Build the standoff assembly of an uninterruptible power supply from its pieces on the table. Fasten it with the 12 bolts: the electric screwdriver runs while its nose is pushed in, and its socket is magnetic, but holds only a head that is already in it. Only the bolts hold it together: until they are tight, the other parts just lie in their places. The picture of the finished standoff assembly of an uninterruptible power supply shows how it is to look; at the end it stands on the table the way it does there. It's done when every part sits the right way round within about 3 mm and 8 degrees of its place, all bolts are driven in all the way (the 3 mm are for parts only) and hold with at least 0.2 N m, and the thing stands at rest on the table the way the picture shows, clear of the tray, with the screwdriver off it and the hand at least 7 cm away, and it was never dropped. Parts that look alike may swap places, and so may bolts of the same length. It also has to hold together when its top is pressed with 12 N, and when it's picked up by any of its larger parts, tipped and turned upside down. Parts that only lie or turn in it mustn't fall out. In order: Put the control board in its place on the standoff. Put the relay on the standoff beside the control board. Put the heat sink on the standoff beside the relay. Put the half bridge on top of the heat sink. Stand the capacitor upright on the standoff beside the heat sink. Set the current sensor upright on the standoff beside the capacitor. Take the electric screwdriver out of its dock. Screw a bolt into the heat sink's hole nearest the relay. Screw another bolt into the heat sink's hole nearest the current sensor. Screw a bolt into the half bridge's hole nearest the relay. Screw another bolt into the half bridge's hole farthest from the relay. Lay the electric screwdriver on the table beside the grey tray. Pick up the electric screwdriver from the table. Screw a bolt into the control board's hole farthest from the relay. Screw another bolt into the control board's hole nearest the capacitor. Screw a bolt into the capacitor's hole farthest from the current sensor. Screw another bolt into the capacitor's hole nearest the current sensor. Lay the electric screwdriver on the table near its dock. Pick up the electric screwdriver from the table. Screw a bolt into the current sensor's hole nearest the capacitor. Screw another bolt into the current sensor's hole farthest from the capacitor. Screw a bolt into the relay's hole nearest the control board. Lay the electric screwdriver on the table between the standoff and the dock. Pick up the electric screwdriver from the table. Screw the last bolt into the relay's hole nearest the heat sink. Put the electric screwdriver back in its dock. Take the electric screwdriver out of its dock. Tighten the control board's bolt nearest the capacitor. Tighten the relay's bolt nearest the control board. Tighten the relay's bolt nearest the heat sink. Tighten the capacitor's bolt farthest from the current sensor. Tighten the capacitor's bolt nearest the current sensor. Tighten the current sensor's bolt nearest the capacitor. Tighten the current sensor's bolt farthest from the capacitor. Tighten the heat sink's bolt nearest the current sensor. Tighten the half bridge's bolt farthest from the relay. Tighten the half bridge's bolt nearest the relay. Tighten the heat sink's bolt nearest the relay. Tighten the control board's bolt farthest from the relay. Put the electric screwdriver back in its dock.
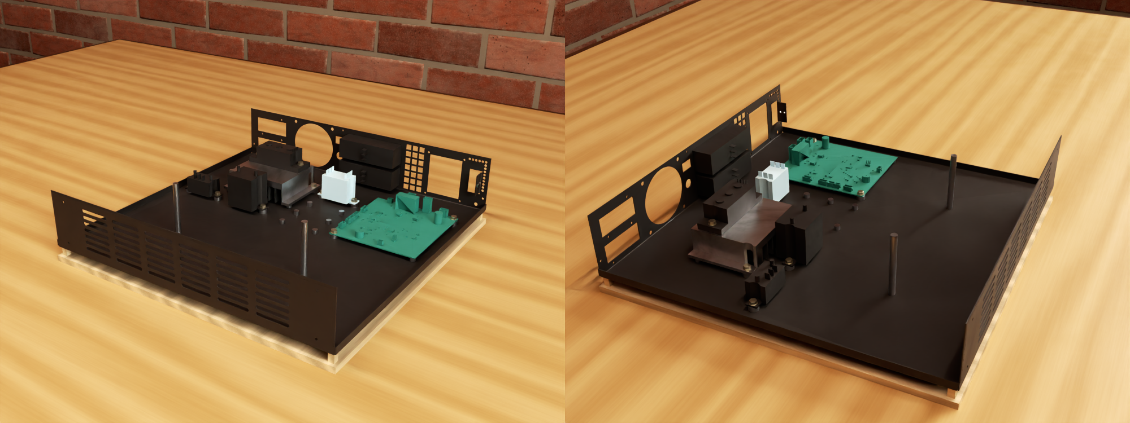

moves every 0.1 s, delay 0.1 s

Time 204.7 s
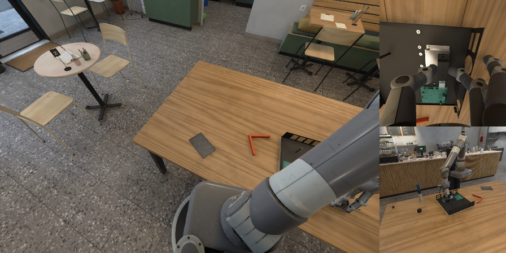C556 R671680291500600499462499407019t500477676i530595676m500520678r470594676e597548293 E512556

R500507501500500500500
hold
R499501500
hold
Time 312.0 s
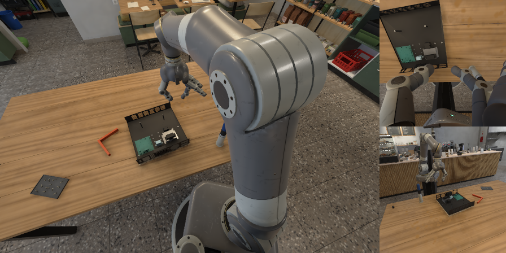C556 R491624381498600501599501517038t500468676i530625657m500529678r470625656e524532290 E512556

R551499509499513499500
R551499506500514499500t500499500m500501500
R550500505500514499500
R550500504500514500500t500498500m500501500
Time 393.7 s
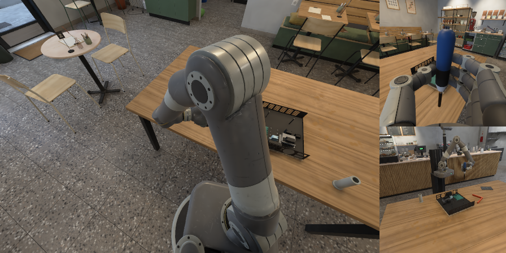C556 R543625356599507515515503401025t500476675i530525677m500525677r470524678e514540301 E512556

R496502506511502513500
R494503509515503518500
R492503511517504521500
R491503513518506523500
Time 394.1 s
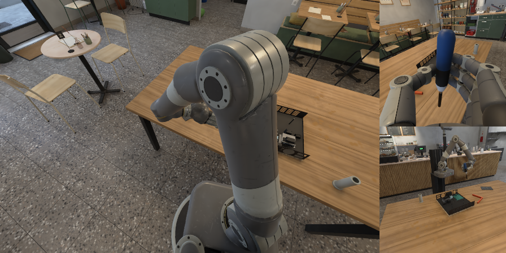C556 R540627359595526515508525403025t500476675i530525677m500525677r470524678e522536297 E512556

R490503513518508524500
R491503513518509524500
R492504513517510524500
R493505513515512524500
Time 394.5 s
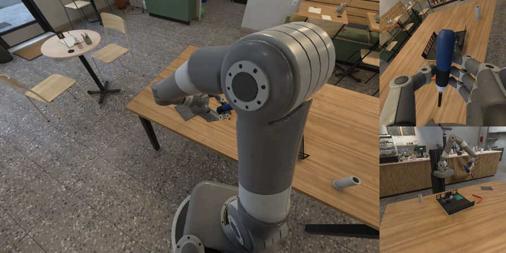C556 R537628364585551514487547413025t500476675i530525678m500525677r470524678e528533293 E512556

R492505514514513524500
R492505513514514524500
R492505512513515524500
R493504512511517524500
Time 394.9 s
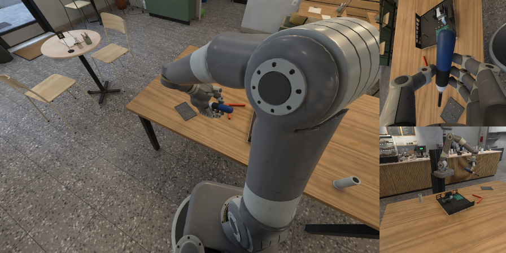C556 R533632370566574513452555431025t500476675i530525678m500525677r470524678e534530289 E512556

R492504513509518524500
R492505513508518524500
R492505513507519524500
R493505513505520524500
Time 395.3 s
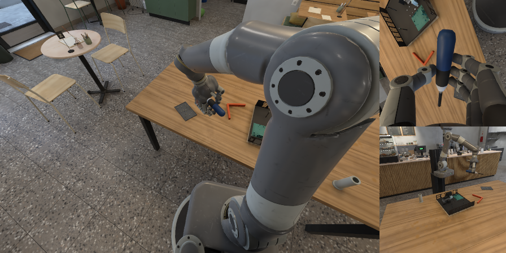C556 R529634376539591512419540457025t500476675i530525678m500525677r470524678e539529286 E512556

R494506513503520524500
R494506513502520523500
R494507513500521523500
R493507513498521523500
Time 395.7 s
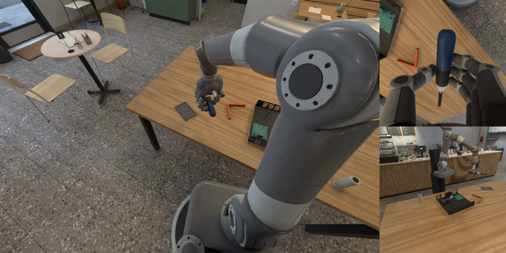C556 R525637382509599510401511487025t500476675i530525678m500525677r470524678e543529287 E512556

R493507513497521523500
R493507512495520523500
R494508512493520523500
R494509513492520523500i500488496
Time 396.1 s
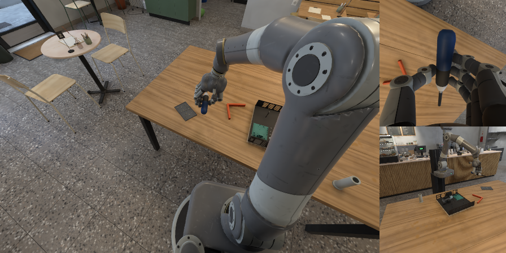C556 R522641387478597507405477519025t500476676i530525678m500525677r470524678e548531294 E512556

R493509513490519523500
R492509512488518523500
R492510512487518522500
R492510512486517522500
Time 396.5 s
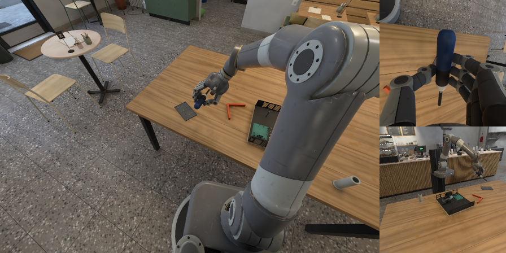C556 R518645394446584504431452554025t500476676i530525677m500525677r470524678e558539307 E512556

R492509512485516522500
R493510513483515522500
R492510513482513522500
R491510512481512522500
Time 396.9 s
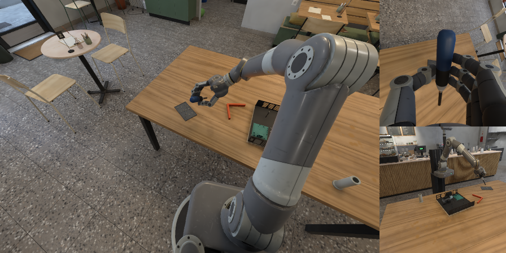C556 R515649399425566503459451577025t500476676i530525677m500525677r470524678e565547316 E512556

R491509512480511521500
R491509512479509521500
R491510512478508521500
R492509512479506519500
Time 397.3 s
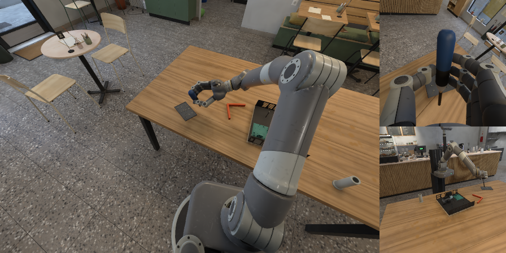C556 R510653405408539500486469594025t500476676i530525677m500525677r470524678e574562329 E512556

R493507510482504516500
R494505508486503513500
R495503505491502509500
R498501502495501505500
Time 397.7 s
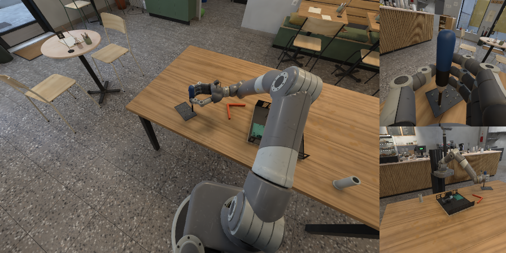C556 R507656409401515499498494600025t500476676i530525677m500525677r470524678e578578337 E512556

R499500501
R500500500
hold
hold
